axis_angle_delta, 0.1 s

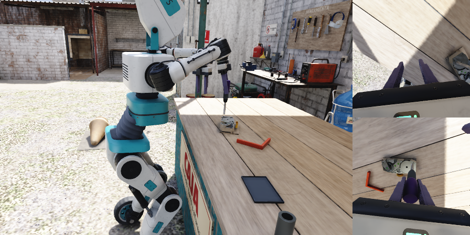R 539 13 207, 19 -16 -97, 65 76 0, 36. L 484 235 163, 5 0 -100, 47 -88 3, 50. Base. Camera -241 -1159 479, 34 89 -31, 93 -35 3

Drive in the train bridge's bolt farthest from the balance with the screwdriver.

right position: -2.1 -2.2 1.4; rotation: 0.20 0.90 -0.38 0.1; gripper: 2.6
left position: 0.0 0.0 0.0
base: 0.0 0.0 0.0
